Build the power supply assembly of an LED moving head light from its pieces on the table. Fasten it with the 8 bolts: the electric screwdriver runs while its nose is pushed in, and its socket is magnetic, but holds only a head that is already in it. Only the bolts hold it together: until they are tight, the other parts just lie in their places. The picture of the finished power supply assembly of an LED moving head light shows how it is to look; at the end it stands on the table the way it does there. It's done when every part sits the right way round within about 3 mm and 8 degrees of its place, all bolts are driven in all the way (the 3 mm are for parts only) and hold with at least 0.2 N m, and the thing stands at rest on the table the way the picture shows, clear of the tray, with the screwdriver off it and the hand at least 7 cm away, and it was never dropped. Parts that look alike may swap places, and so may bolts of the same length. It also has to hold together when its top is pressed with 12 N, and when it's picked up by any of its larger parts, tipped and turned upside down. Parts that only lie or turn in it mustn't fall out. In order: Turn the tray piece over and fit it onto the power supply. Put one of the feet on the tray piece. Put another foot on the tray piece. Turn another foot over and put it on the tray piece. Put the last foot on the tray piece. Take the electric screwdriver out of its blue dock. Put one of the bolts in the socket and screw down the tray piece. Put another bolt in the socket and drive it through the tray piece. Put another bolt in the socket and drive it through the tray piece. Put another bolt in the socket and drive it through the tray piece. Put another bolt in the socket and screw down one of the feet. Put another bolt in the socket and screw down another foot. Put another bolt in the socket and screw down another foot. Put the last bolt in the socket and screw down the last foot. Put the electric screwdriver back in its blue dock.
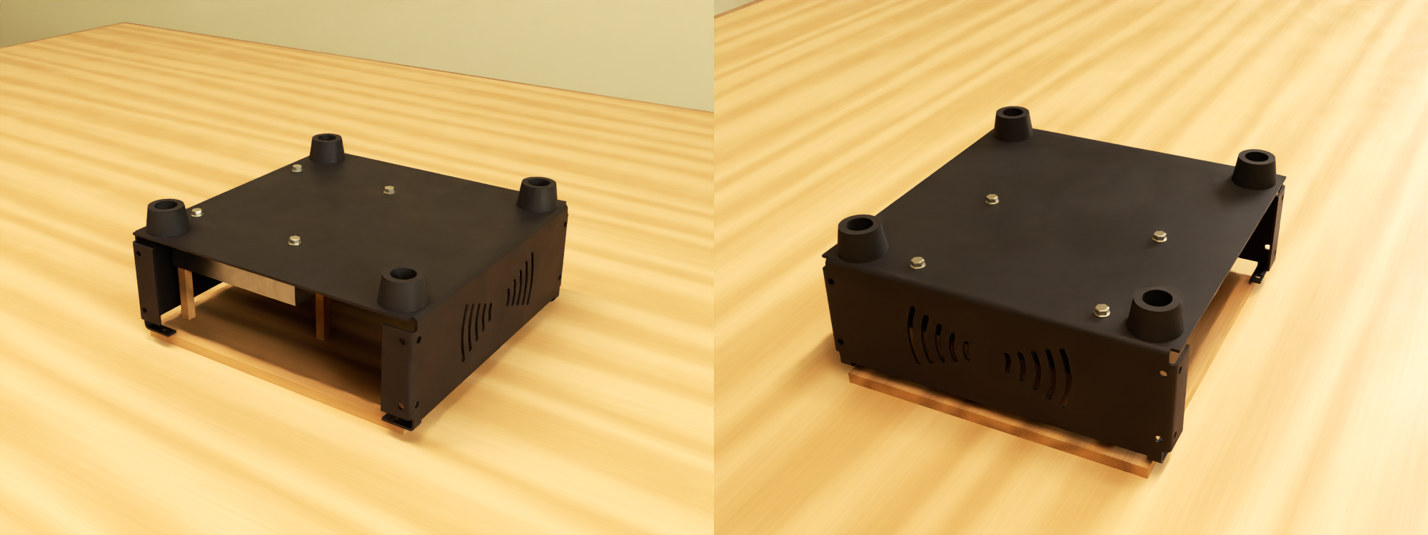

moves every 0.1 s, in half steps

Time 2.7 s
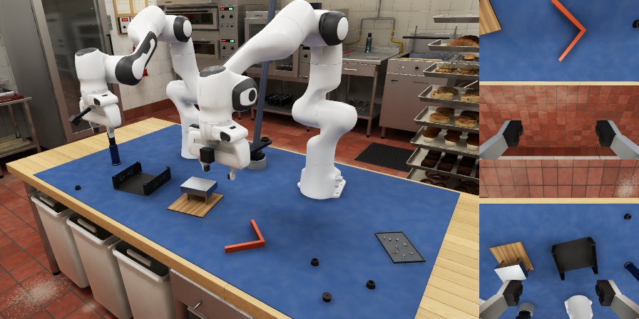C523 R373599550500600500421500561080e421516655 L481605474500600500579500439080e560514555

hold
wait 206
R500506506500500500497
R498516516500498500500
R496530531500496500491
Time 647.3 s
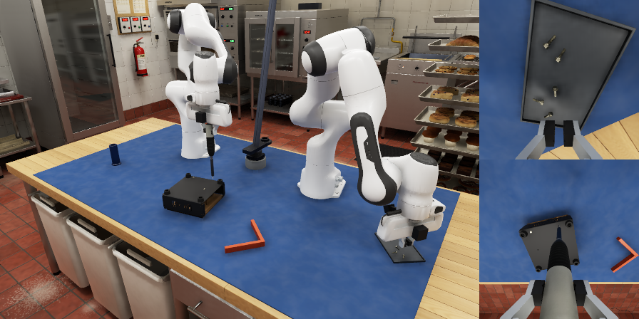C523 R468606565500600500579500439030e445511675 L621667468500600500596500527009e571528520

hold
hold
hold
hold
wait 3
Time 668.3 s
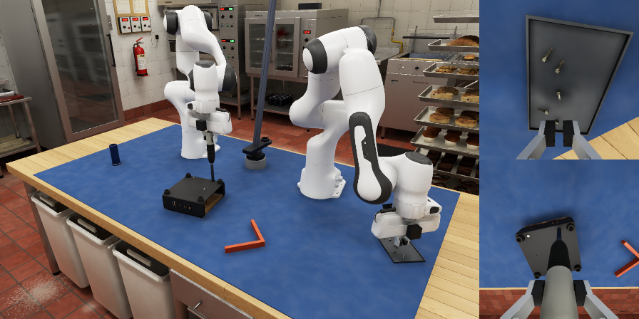C523 R467614566500600499579499439030e442511671 L619668471500600499599500516008e573528521

L497524517
L497522511
L498516504
L500510500
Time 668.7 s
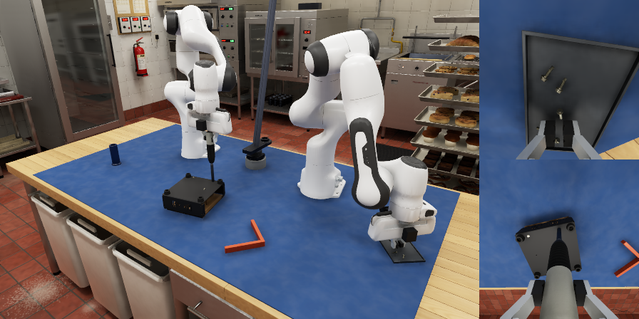C523 R467614566500600499579499439030e442511671 L618673474500600499599500516008e574530519

L500506500
L500504500
L500504500
hold
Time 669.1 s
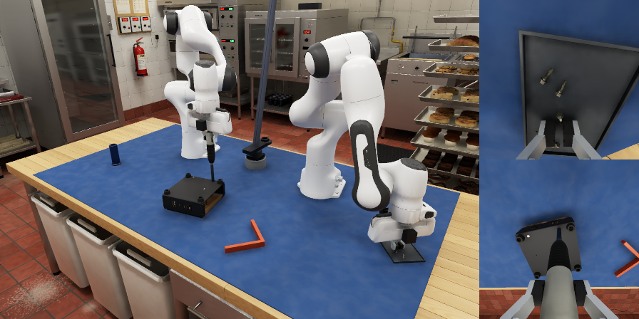C523 R467614566500600499579499439030e442511671 L618674474500600499599500517008e574530518

L500502500
hold
hold
L500500500500500500492
hold
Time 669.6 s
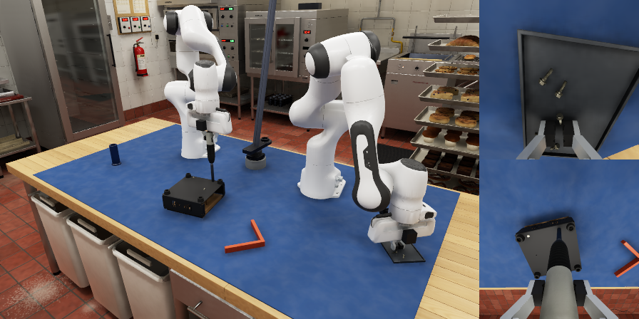C523 R467614566500600499579499439030e442511671 L618674474500600499599500517008e574531518

hold
hold
hold
hold
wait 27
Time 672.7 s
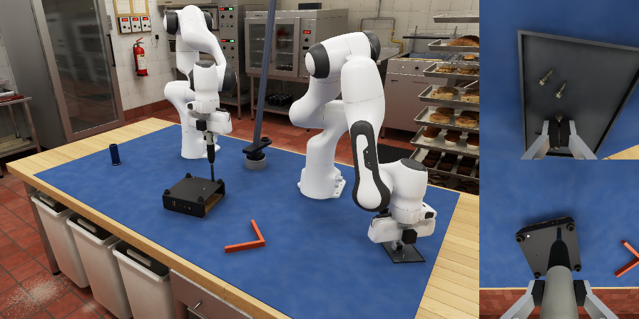C523 R467614566500600499579499439030e442511671 L618674474500600499599500517002e574531518

hold
hold
hold
hold
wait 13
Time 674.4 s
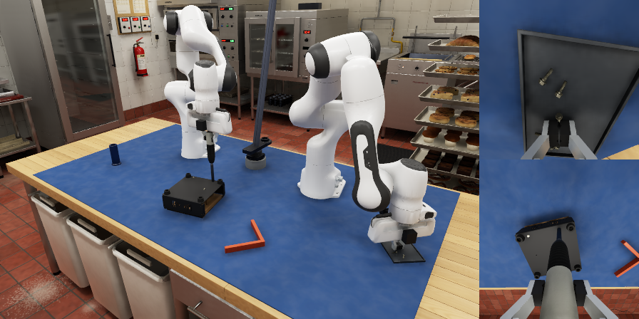C523 R467614566500600499579499439030e442511671 L618674474500600499599500517002e574531518

hold
hold
hold
hold
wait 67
